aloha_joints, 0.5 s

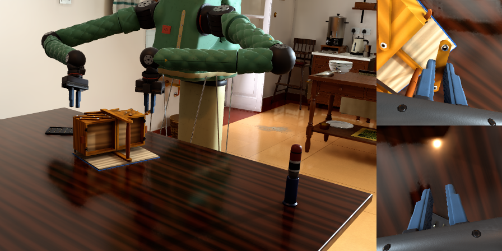R joints 63 49 -80 119 -122 65 -13, 698 -107 157, 30 31 -90, 95 -14 27, 20. L joints 68 60 -80 123 75 -88 84, 626 272 192, 0 0 -100, -38 93 0, 13. Torso joints 751. Camera 1955 1449 631, -78 -57 -27, -60 80 5
[1.181, 1.051, -1.394, 2.145, 1.315, -1.534, 1.469, 0.12, 1.096, 0.854, -1.398, 2.081, -2.131, 1.136, -0.229, 0.18, 0.751]

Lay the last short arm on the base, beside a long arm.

[1.240, 0.829, -1.395, 2.078, 1.339, -1.615, 1.612, 0.00, 0.844, 1.092, -1.290, 2.131, -2.255, 0.731, 0.097, 0.18, 0.750]
